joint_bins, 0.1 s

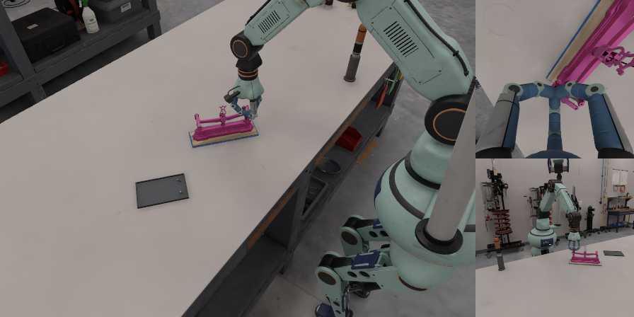R joints -3 37 93 1 44 37, 504 37 82, -6 2 -100, 82 -57 -6, 0, tips 0 -6 132, 5 3 131, -5 2 131. Torso joints 253. Base. Camera -11 782 836, 41 -55 -73, -80 -60 -1

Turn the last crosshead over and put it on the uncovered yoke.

128 128 128 128 128 128 0 128 128 128 128 128 128 128 128 128 128 128 128 128
